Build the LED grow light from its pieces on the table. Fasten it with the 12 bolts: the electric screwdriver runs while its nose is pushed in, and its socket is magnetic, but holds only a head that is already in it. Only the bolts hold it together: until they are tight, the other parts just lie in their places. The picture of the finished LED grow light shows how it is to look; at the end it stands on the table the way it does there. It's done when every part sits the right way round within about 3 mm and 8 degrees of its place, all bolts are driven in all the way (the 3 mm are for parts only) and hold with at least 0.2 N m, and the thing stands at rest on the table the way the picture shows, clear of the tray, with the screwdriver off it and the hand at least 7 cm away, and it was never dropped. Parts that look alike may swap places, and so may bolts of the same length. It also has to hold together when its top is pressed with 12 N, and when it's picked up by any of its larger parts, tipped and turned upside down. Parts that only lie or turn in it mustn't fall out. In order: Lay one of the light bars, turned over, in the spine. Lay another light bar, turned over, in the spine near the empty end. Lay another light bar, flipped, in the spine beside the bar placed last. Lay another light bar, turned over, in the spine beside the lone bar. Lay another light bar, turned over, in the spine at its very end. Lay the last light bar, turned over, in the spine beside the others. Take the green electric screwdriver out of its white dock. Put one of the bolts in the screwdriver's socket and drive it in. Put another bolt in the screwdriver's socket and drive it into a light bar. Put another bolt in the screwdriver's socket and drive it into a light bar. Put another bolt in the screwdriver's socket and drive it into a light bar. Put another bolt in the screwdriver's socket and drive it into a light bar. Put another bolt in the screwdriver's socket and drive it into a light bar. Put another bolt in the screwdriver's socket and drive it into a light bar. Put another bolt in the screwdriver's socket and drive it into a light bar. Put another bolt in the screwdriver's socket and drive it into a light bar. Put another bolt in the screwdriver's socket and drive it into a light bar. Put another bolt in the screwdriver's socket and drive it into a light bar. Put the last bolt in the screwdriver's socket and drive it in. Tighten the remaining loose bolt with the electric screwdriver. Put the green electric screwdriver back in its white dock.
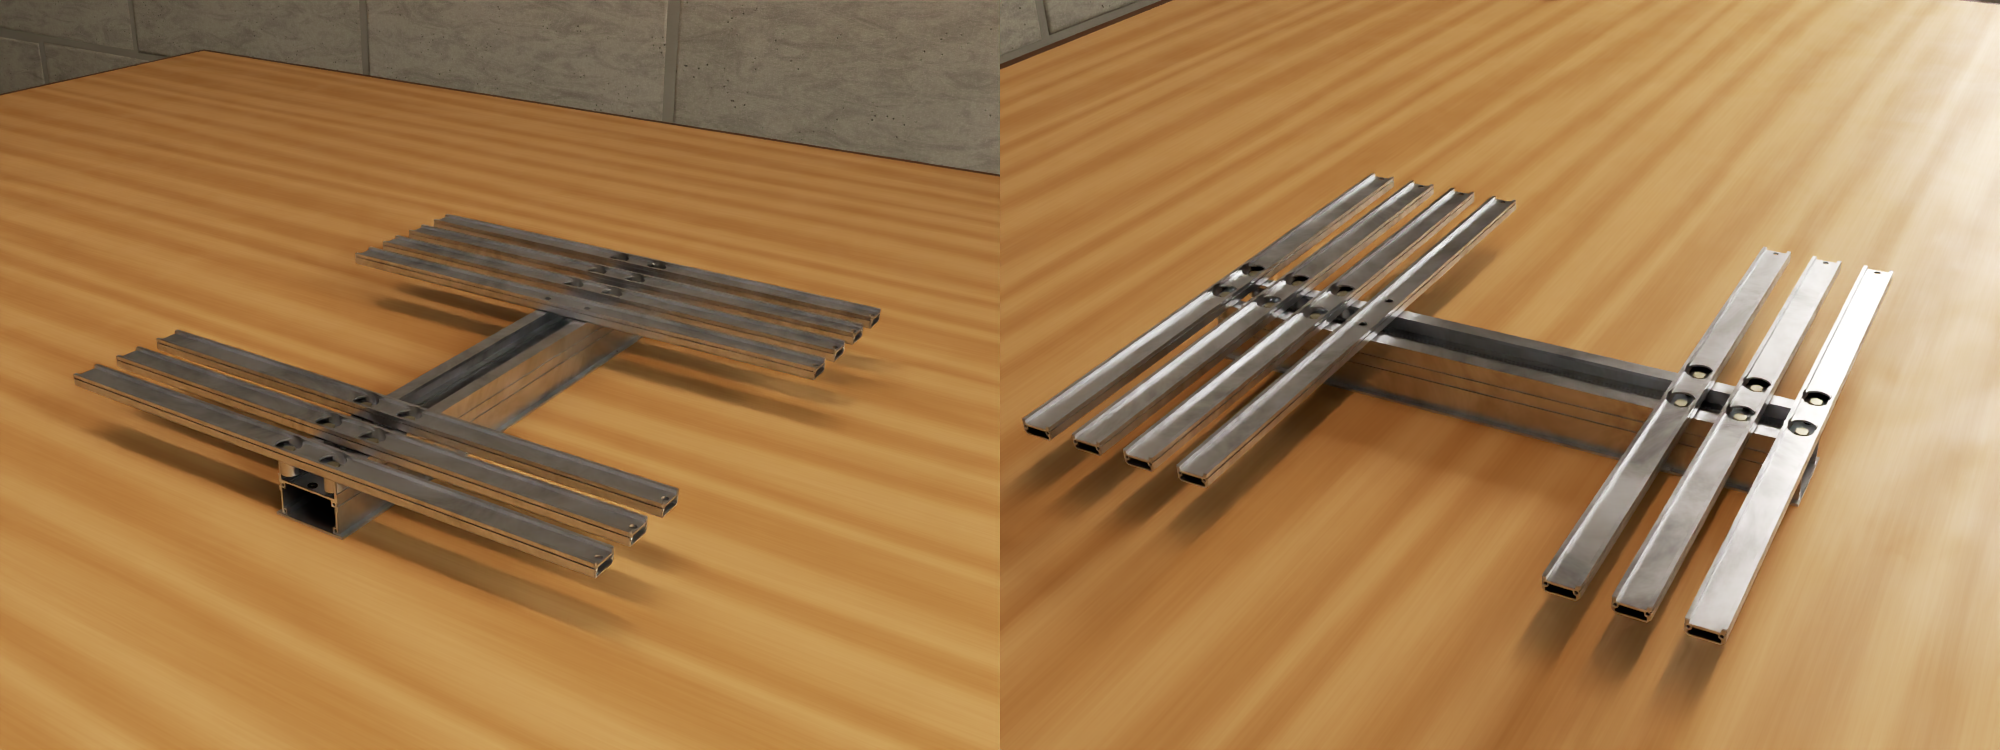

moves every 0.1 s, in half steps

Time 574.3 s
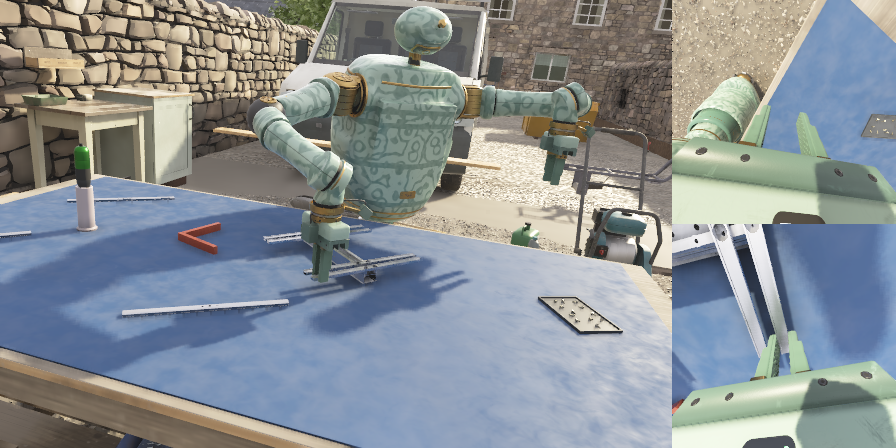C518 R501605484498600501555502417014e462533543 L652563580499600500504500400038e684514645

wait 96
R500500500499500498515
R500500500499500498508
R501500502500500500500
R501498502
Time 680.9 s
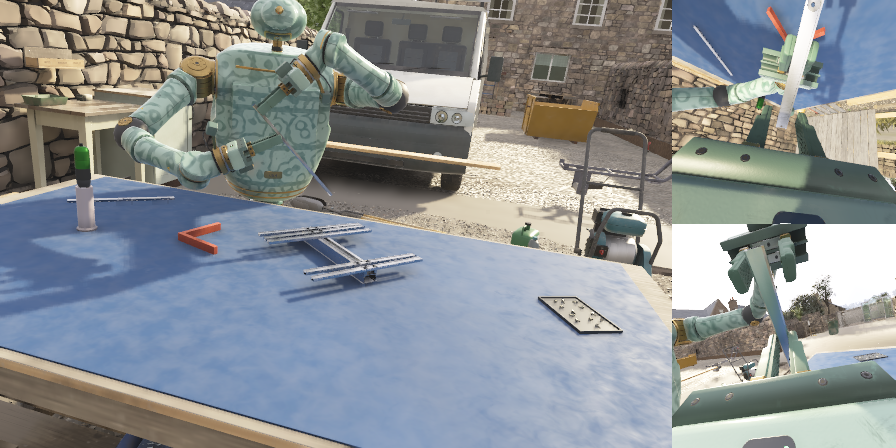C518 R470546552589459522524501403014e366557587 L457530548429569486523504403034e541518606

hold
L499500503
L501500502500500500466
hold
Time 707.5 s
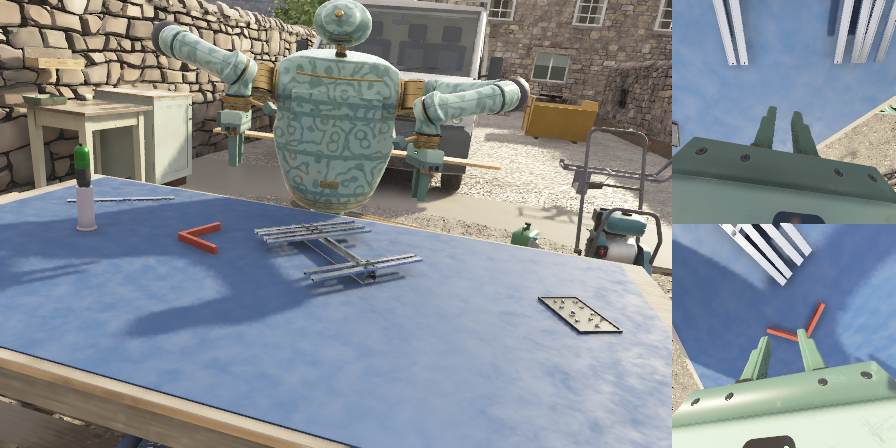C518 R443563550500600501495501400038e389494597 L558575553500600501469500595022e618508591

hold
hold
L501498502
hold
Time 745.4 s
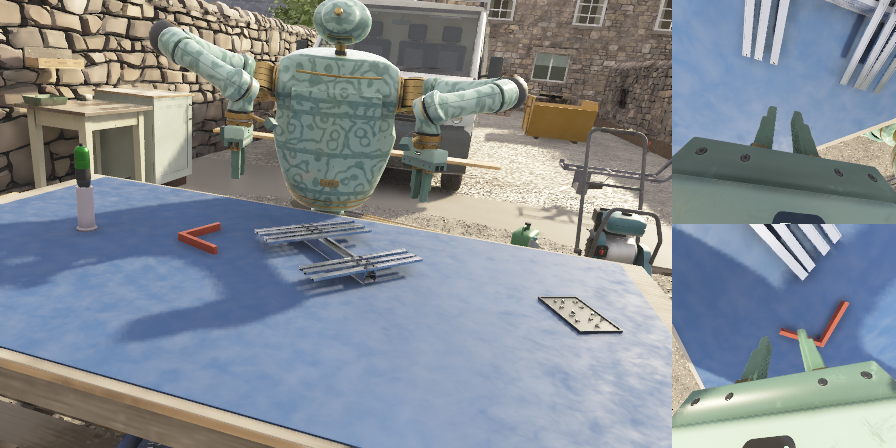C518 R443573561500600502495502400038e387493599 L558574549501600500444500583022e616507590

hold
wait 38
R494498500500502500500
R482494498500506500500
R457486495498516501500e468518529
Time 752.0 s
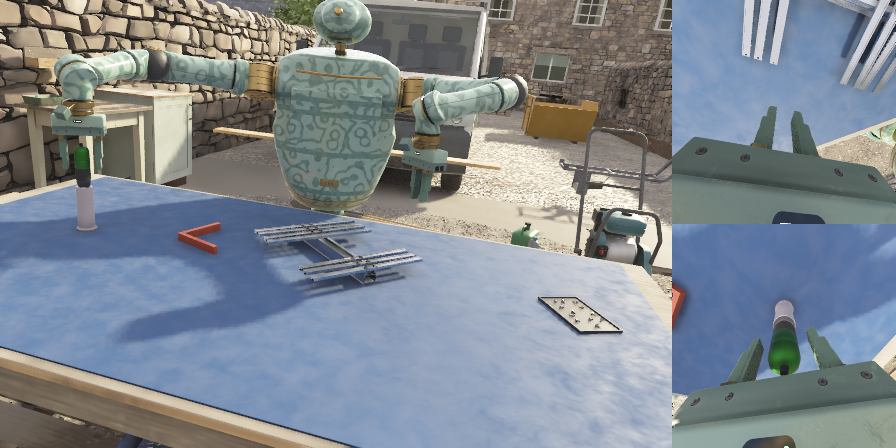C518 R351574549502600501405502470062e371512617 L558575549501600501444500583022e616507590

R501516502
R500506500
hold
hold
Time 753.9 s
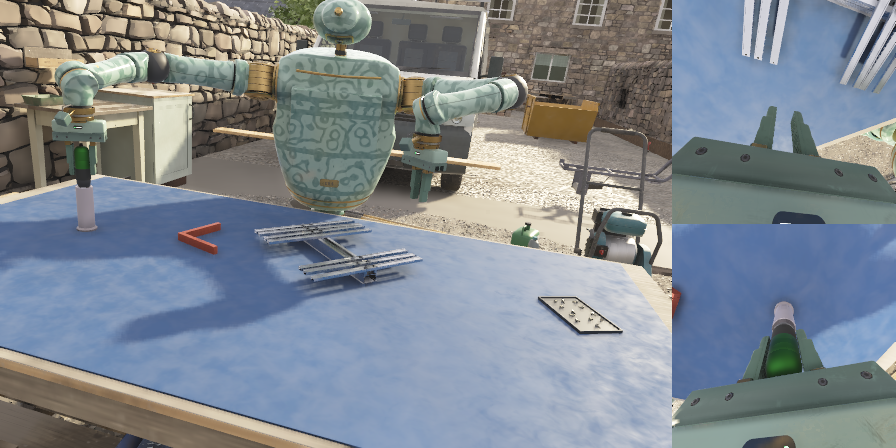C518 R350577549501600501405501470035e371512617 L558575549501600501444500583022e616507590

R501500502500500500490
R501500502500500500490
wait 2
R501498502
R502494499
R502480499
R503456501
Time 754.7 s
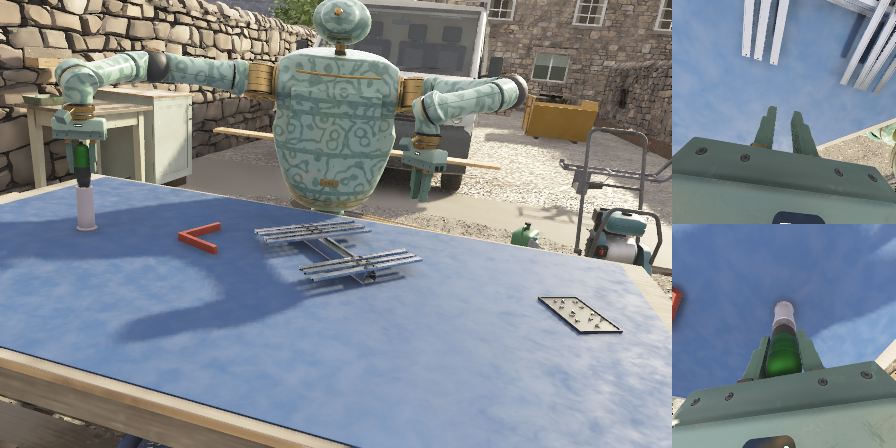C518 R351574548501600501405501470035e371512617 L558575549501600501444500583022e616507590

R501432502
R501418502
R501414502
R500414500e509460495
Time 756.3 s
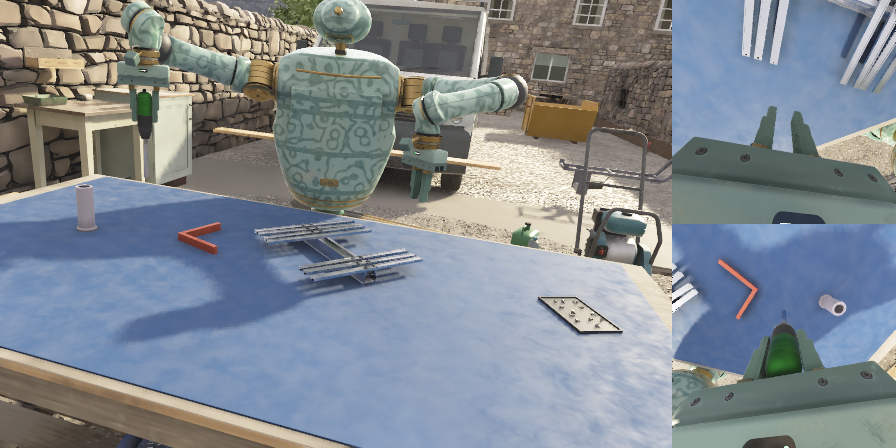C518 R389542551501600500404501470035e372499620 L558575549501600501444500583022e616507590

R604496507
R593496507
R571496505
R543498505
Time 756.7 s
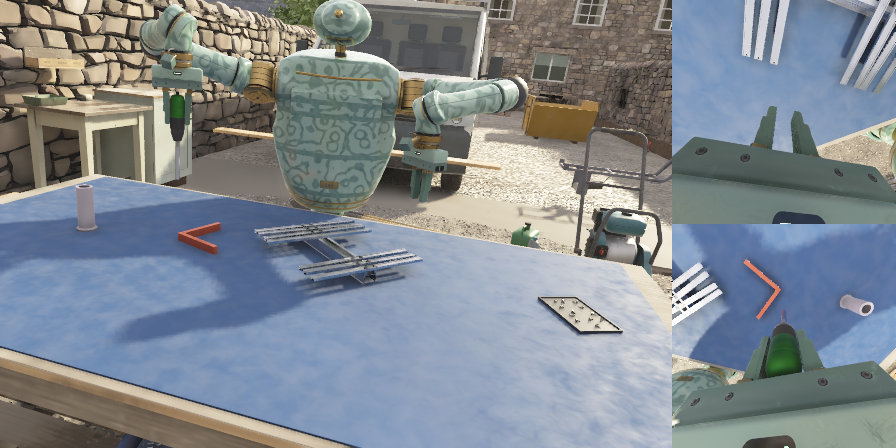C518 R409541552501600500404501470035e375497615 L558574549501600501444500583022e616508590

R520498503 L501500502
hold
hold
R500496500
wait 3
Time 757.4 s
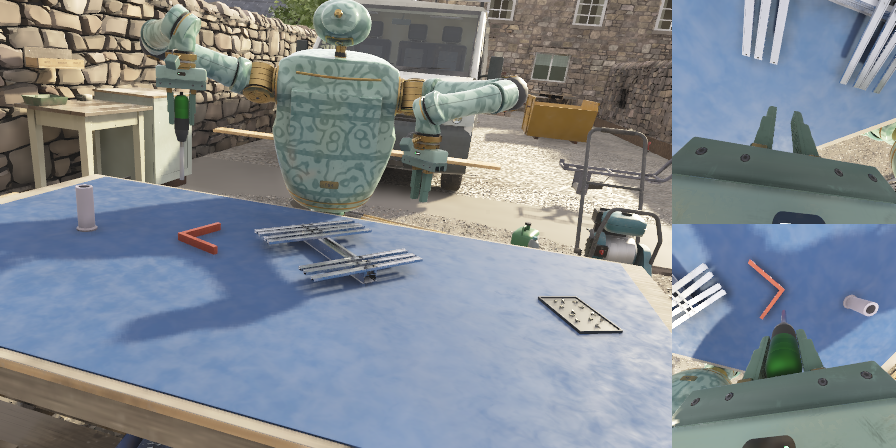C518 R410541552501600501405501470035e376497614 L558575549501600501444500583022e616508590

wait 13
B500501499
B501506496
B502516491
B504527485
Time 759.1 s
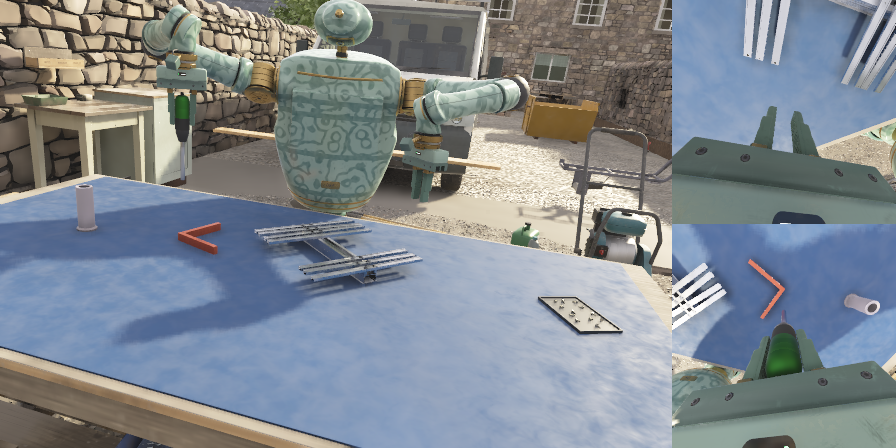C518 R410542552501600500404501471035e378497616 L558574549501600501445500583022e619508588

B505537480
B507546474
B508553470
B509560466
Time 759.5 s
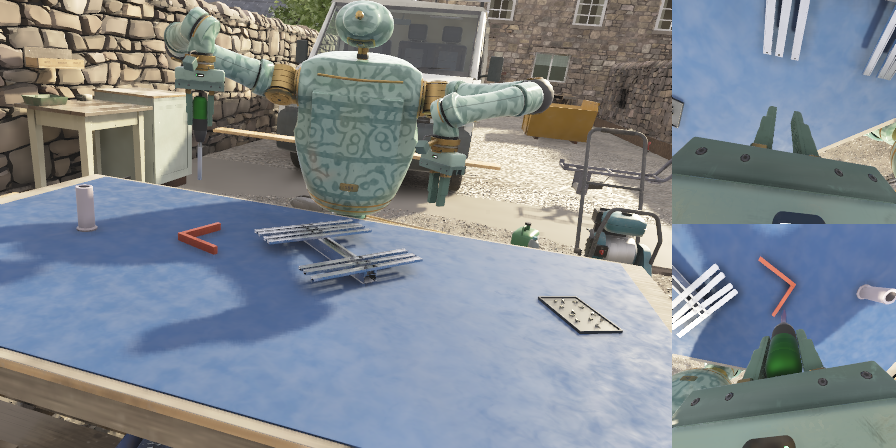C518 R422542556501600500402501479035e393497621 L569574541501600500451500587022e631508576

B510564464
B511566463
B511566463
B510565463
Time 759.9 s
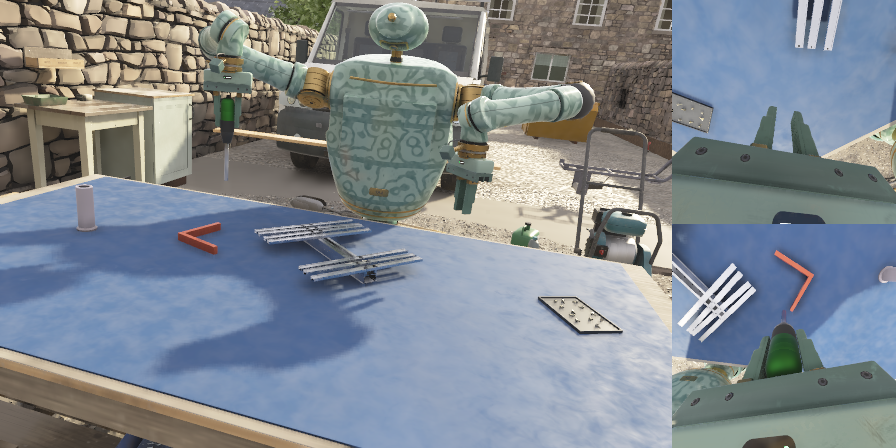C518 R438541560501600500401501490035e416497628 L583575529501600500461500592022e648508557

B510562465
B509558467
B507550472
B506542477
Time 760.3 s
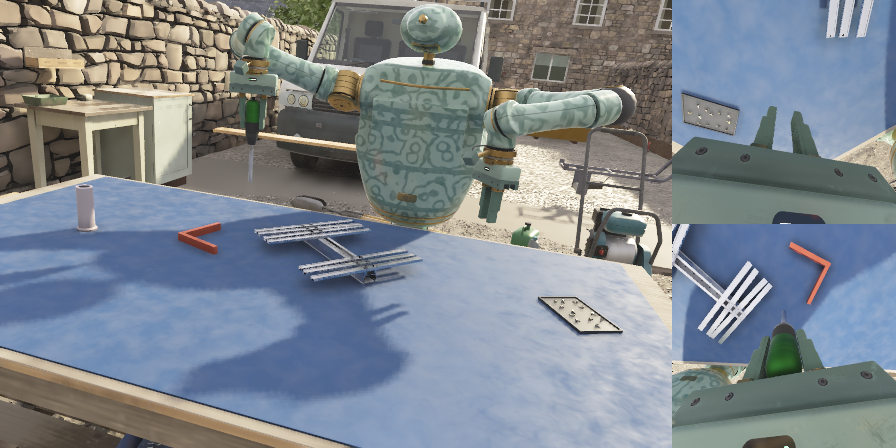C518 R451541562501600500400501498035e437497632 L592575518501600500470500595022e661508539

B505532482
B503522488
B501511494
hold
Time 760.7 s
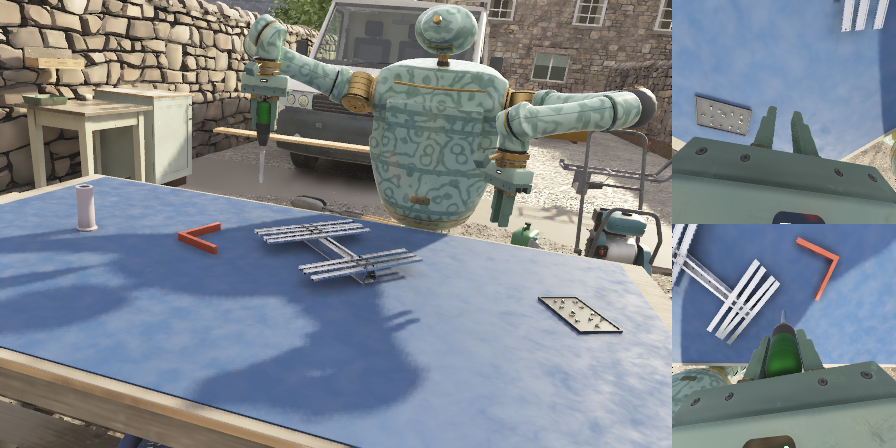C518 R458541562501600500400501503035e446497633 L597575511501600500474500597022e665508531

hold
hold
hold
hold
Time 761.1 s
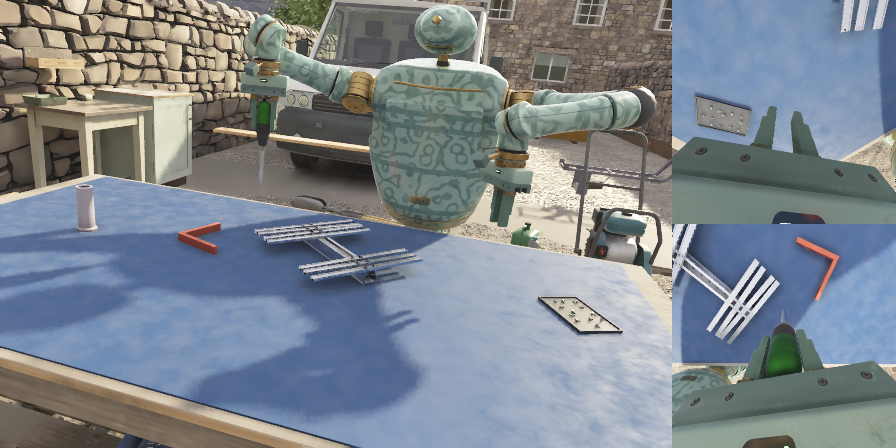C518 R458542563501600500400501503035e446497633 L597575512501600500474500597022e665508531

hold
hold
hold
hold
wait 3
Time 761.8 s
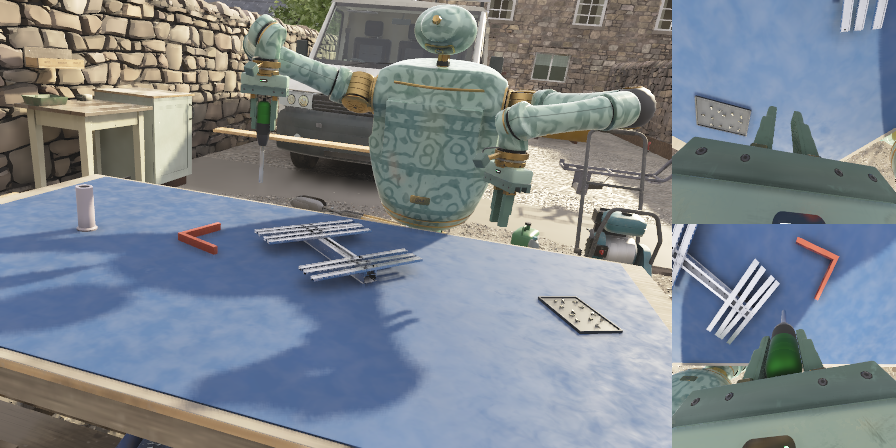C518 R458541563501600500400501503035e446497633 L597575512501600500474500597022e665508531

hold
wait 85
L501498502500500500488
L504500499
L507504495
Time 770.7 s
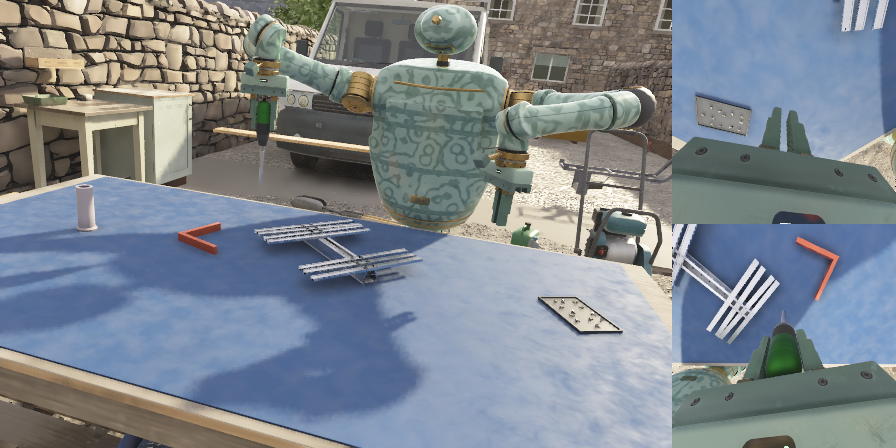C518 R458541563501600500400501503035e446497633 L597575511501600500474500597010e665508531

L519512484
L536522467500502500500
L552530452
L561538442500502500500
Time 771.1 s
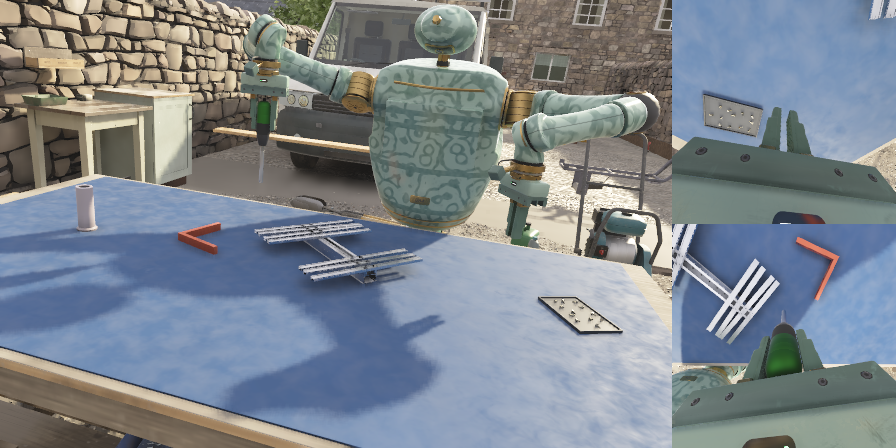C518 R458541563501600500400501503035e446497633 L606580503501600501475500597010e669510532

L568542437500504500500
L569544435498504501500
L569544435
L569544435498502501500
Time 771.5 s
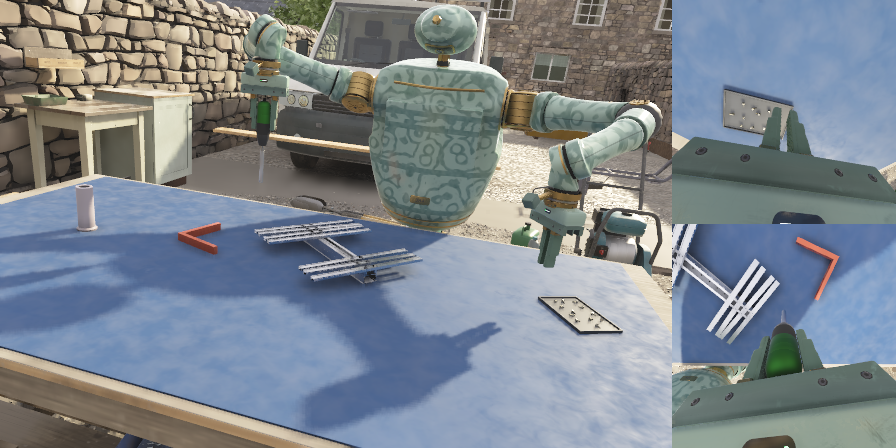C518 R458541563501600500400501503035e446497633 L620590489501600501477500597010e673515534

L567544435498504501500
L564542439
L556544446
L542546460499502498500
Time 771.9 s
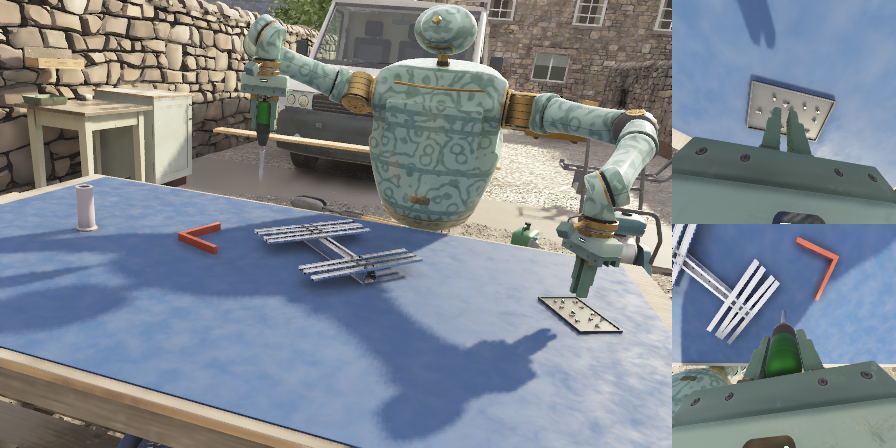C518 R458541563501600500400501503035e446497633 L633600477501600501479499598010e671520533

L527546475
L513542489
L503530497498500501500
L500518500
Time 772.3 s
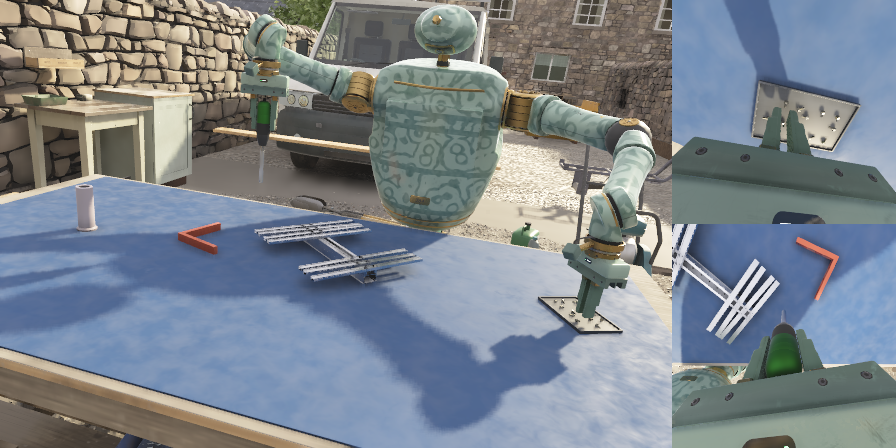C518 R458541563501600500400501503035e446497633 L636608475501600501480499598010e668525532

L500508500
hold
hold
hold
L501498502
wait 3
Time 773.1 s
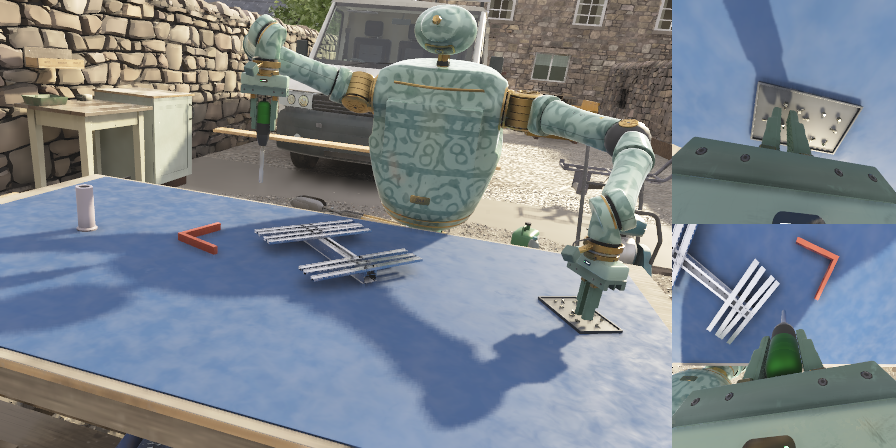C518 R458541563501600500400501503035e446497633 L635608475501600500480500598010e668526532

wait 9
L500500500
L500504500
L501506502
L501508502
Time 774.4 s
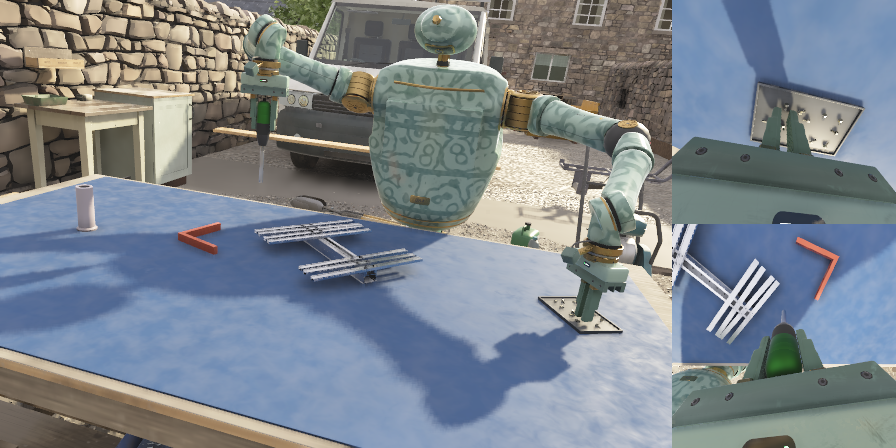C518 R458541563501600500400501503035e446497633 L635610474501600500480500598010e668526532

L501510502
L499508503
hold
L500500500
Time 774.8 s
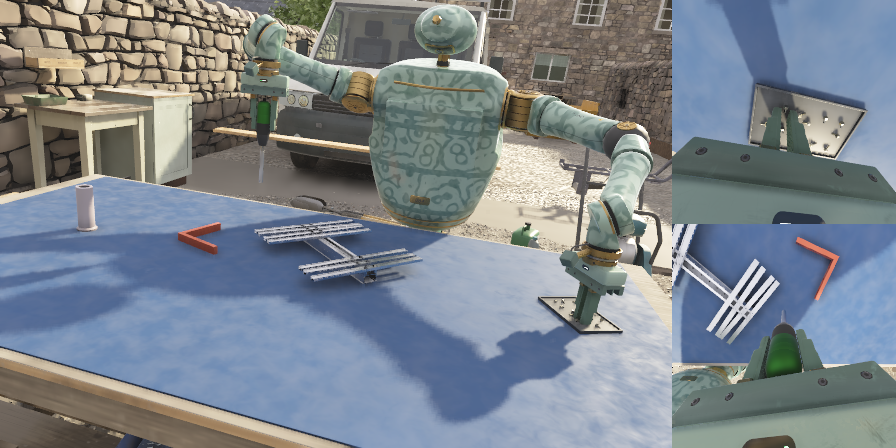C518 R458541563501600500400501503035e446497633 L635611475501600500480500598010e668527532

L500500500498498501503
L501500502498498501503
L501498502500500500495
hold
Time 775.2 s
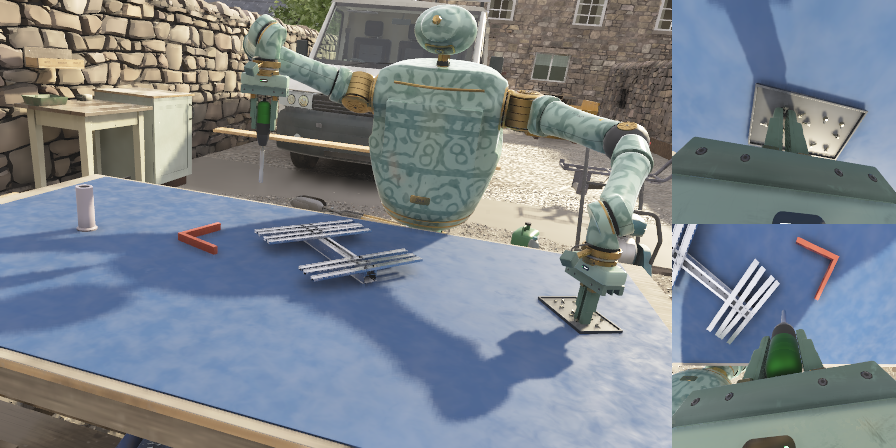C518 R458541563501600500400501503035e446497633 L635611475501600500479500598005e668527532

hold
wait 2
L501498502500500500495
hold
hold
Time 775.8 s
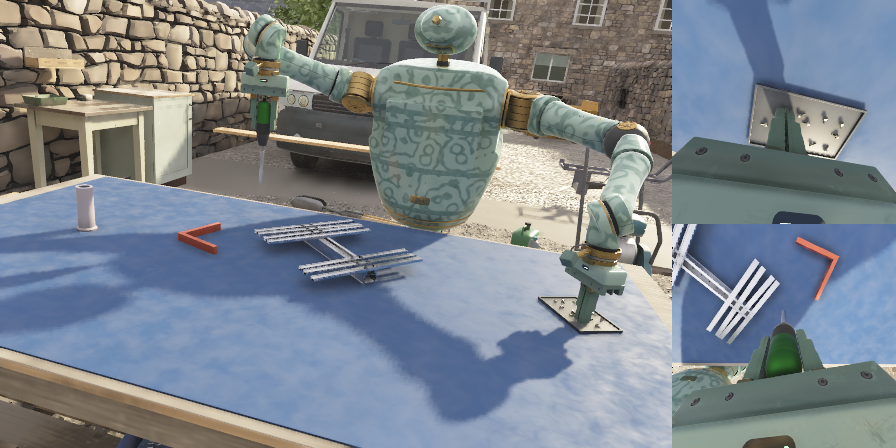C518 R458541563501600500400501503035e446497633 L635611475501600500479500598002e668527532

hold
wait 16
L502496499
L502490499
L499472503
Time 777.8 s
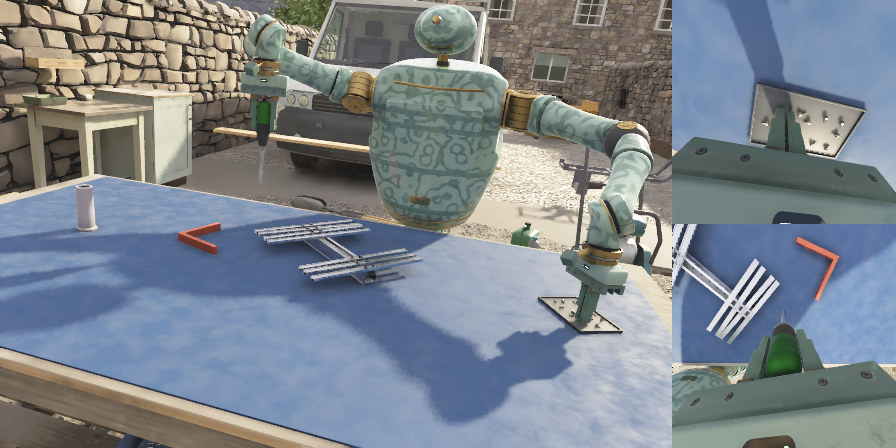C518 R458541563501600500400501503035e446497633 L635611475501600500479500598002e668527532

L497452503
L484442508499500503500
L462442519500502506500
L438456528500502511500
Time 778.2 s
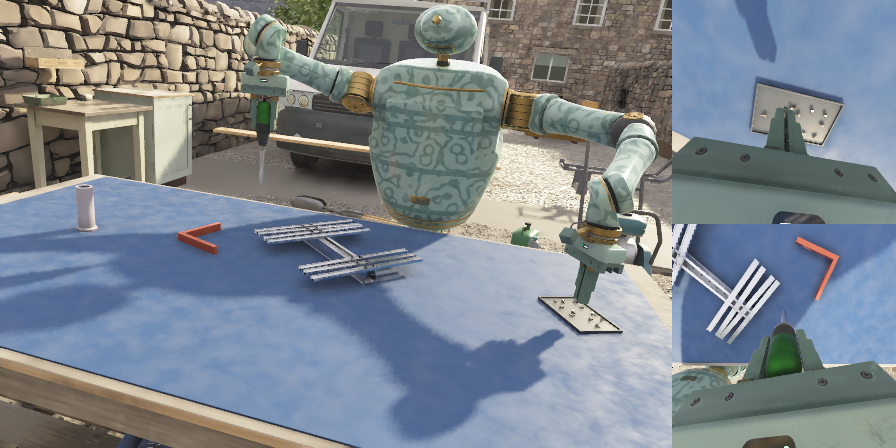C518 R458541563501600500400501503035e446497633 L631599476499600499480500598003e671521533

L415474535499502515500
L400488541500504517500e490496495
L395494545499504520500
L398496546499502520500
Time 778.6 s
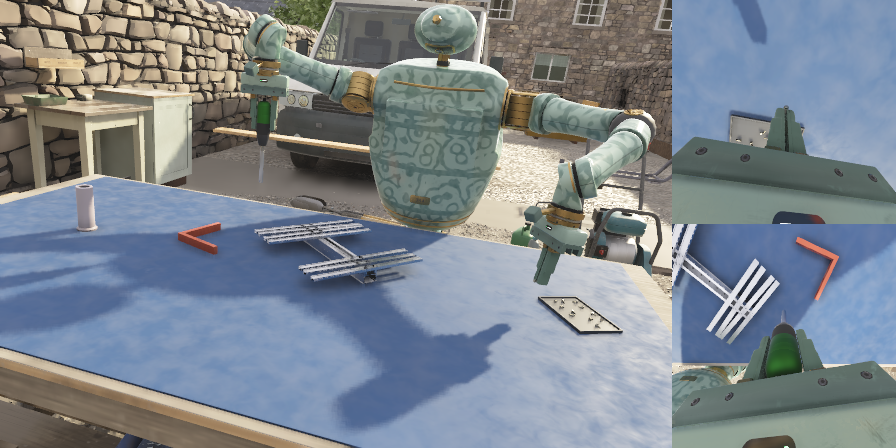C518 R458541563501600500400501503035e446496633 L611596485487599499482499598002e669520532

L398496546499502520500
L398496546499504520500
L400496545499504520500
L398496546499502520500
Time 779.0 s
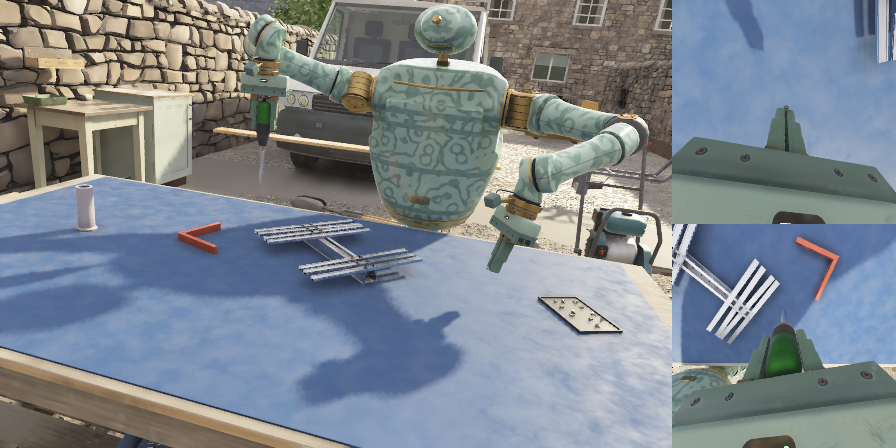C518 R458542563501600500400501503035e446496633 L589595494474596499484497599002e664523530

L395496545497502520500
L395498545496504519500e458514486
L398498546496504519500
L397498544496502519500
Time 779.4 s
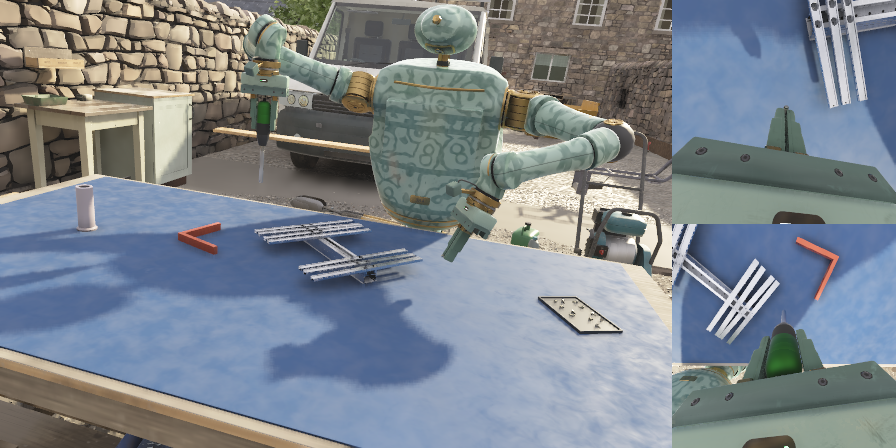C518 R458542563501600500400501503035e446497633 L567595504461592497487497599002e655527527

L395496545497502520500
L398494546497504520500
L398494548496504519500
L396494547496502519500
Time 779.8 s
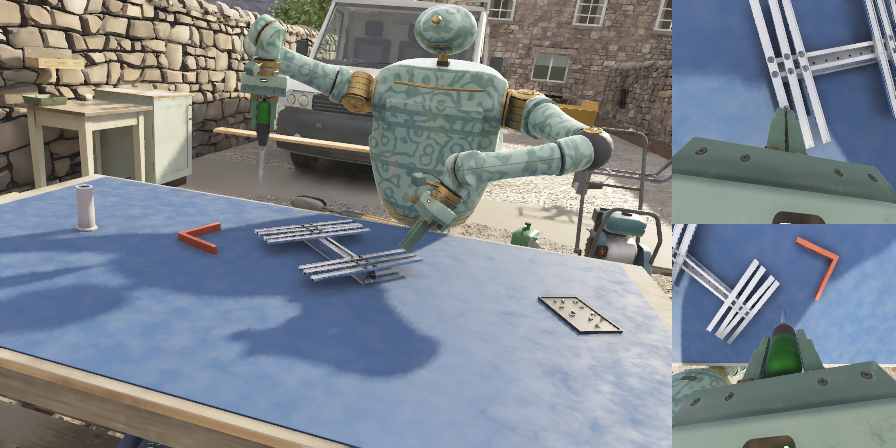C518 R458541563501600500400501503035e446497633 L545594514449586497490497599002e643532525

L397494544497502520500
L399494543497502520500
L398494546496502519500e427524507
L401496545495502519500
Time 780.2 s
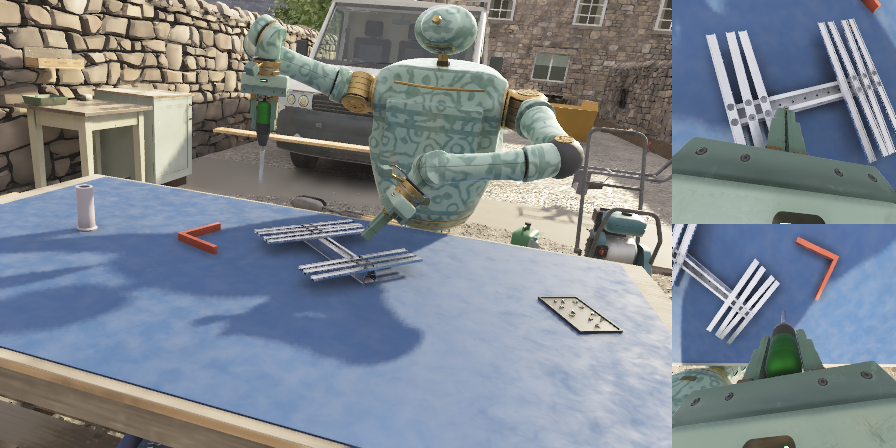C518 R458541563501600500400501503035e446497633 L525593522439579497491497600002e628538526

L410502539496502517500
L432510529496500512500
L458520518497500508500
L481528507498500505500
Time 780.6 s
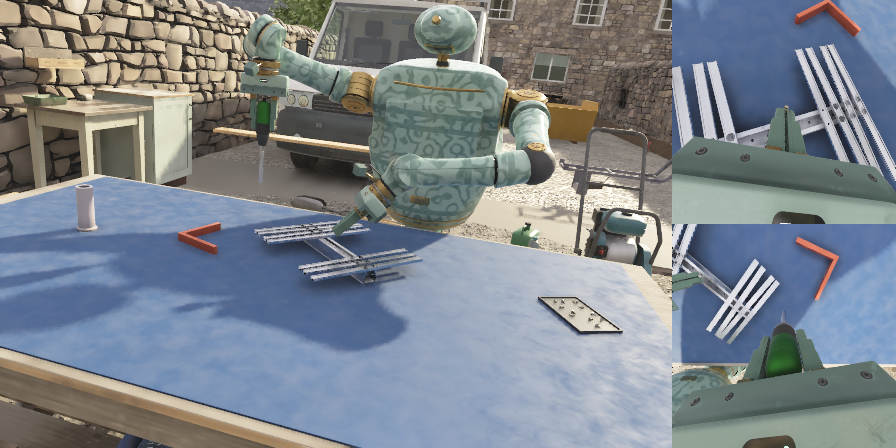C518 R458541563501600500400501503035e446497633 L508595530431572496493499600002e617544529

L494530502
L500522500
L502512499
L502504499
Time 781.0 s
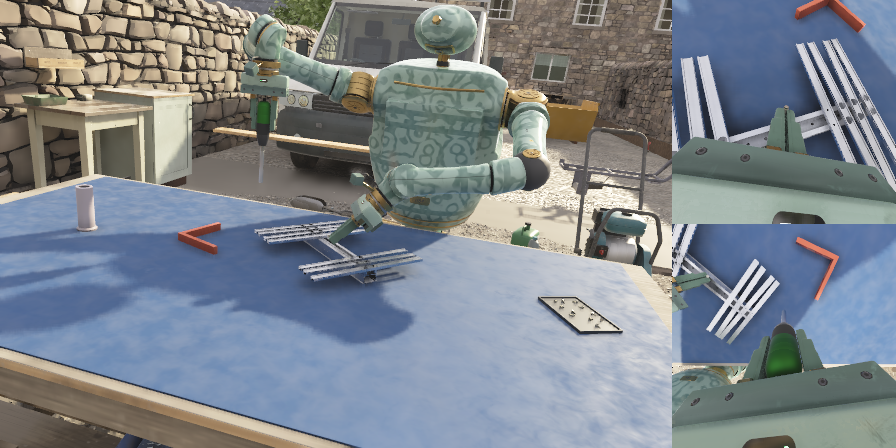C518 R458541563501600500400501503035e446497633 L507600530430571495493499600002e616547531

hold
hold
L501500502
hold
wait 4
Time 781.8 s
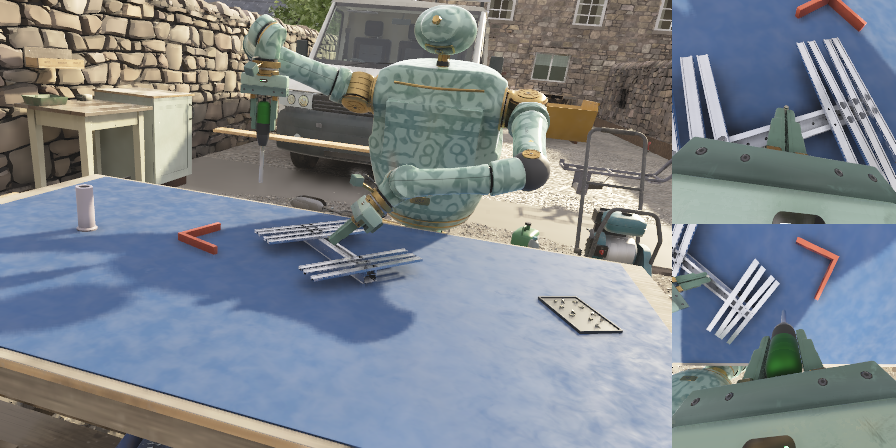C518 R458542563501600500400501503035e446497633 L507600530430571495493500600002e616548531

R506500498499500498500
R510504492498500494500
R522516474497500486500
R539530457496502478500
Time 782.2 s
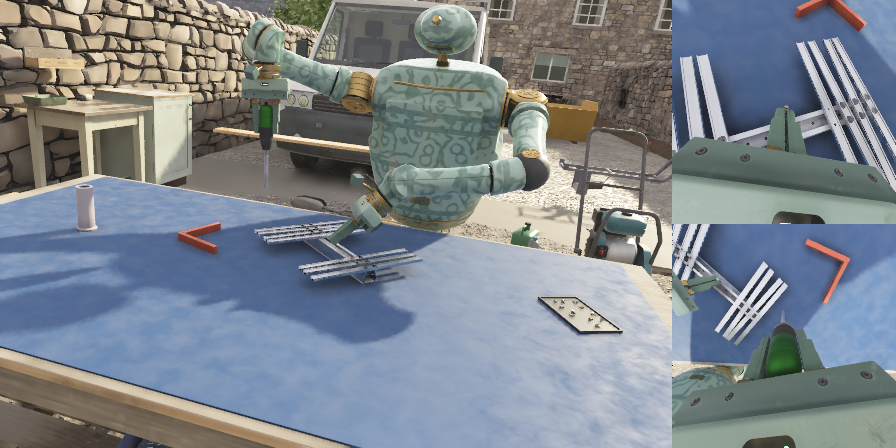C518 R461545559509600499400509503035e446498631 L507600530430571495493500600002e616548531

R553544443495502470500
R562548433493502464500
R569552428491504461500
R567552429491504461500
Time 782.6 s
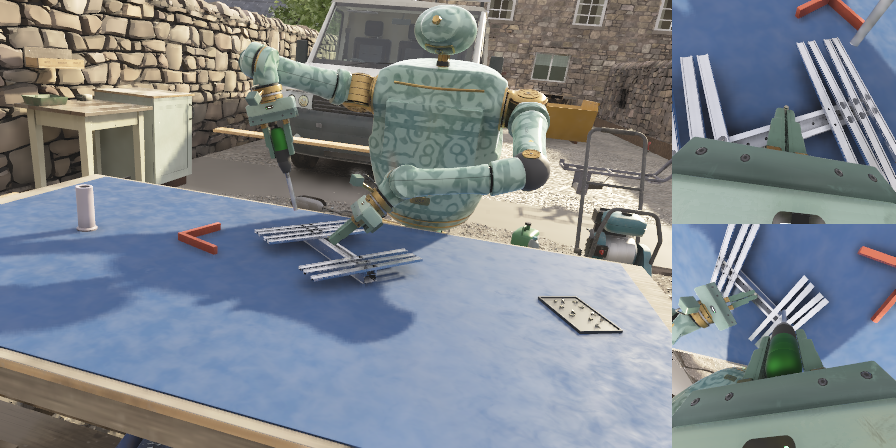C518 R474556544534594494406534504035e446505620 L507600530430571495493500600002e616548531

R561548436493504464500
R554540445493502471500
R540532465495502481500
R528526483496502489500
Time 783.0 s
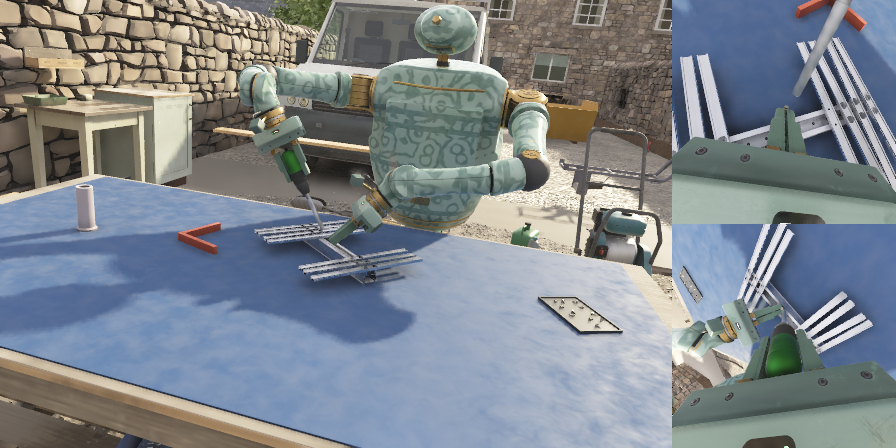C518 R484564534550586491414551504035e449514611 L507600530430571495493500600002e616548531

R515516494
R509506501499500498500
L503498501
R503498501
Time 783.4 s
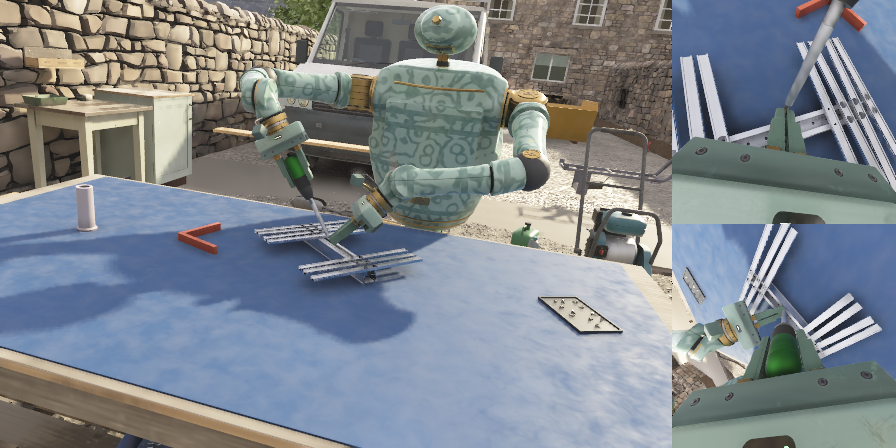C518 R486567534552585490415552504035e449516611 L507600530430571495493500600002e616548531

R501498502
hold
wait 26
R503500503
R504504505
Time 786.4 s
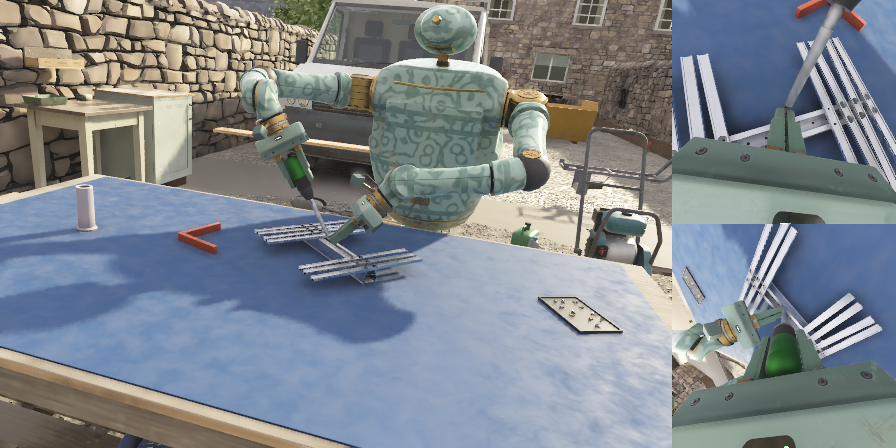C518 R486567534552585490415552504035e449516611 L507600530430571495493500600002e616548531

R504504505499500498500
R503502501
hold
hold
R502498499
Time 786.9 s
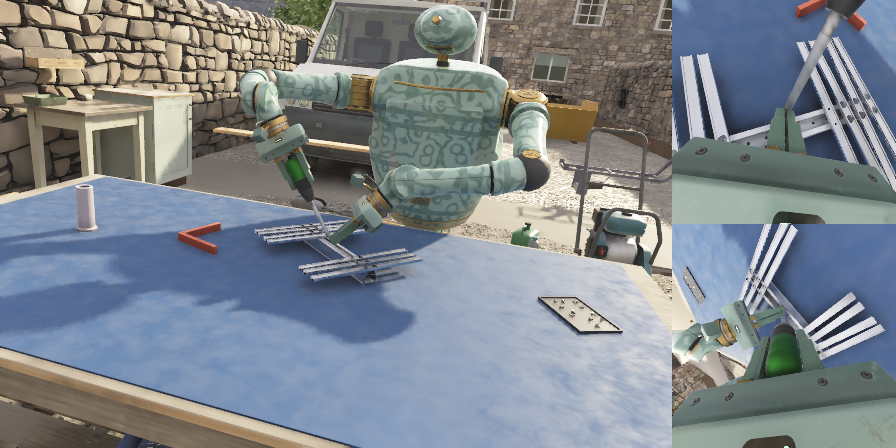C518 R486568534553584490415553504035e449517611 L507600530430571495493500600002e616548531

R501498497
R500498494504498500500
R500498489509496501500
R503496486509494501500
